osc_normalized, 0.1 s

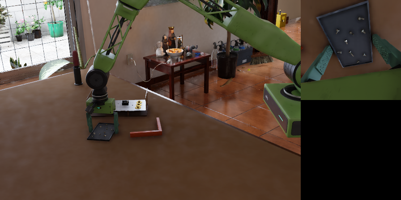R 886 25 13, 0 0 -100, 99 -17 0, 104. Base. Camera 608 1386 725, 5 -92 -39, -100 -4 -4

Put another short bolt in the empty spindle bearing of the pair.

[0.000, 0.000, 0.008, 0.000, 0.000, 0.000, -1.00, 0.000, 0.000, 0.000]
